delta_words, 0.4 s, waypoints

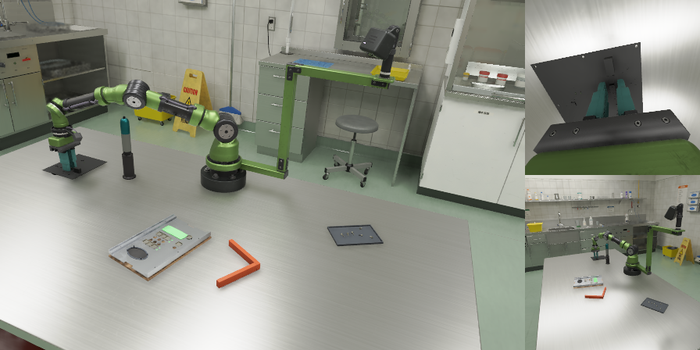R -670 678 1343, 5 100 -2, -38 0 -92, 20. Camera 703, 3 44 90, 100 -7 0

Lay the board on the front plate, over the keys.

R right 0 close 14
